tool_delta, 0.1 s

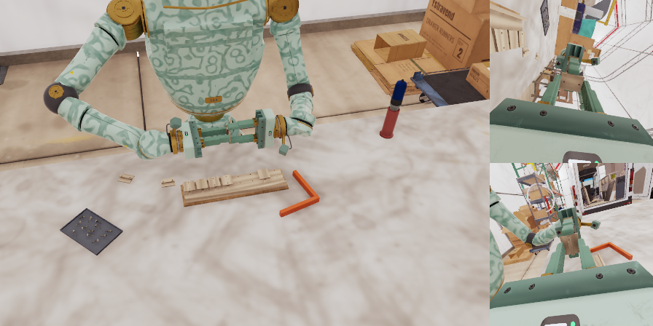R -58 776 937, 97 0 23, 23 1 -97, 26. L -35 776 943, -97 0 -22, 0 -100 -1, 40. Base. Camera 1711, 0 69 73, 100 0 0

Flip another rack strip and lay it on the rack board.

R500500497500500500500 L500500500500500500490
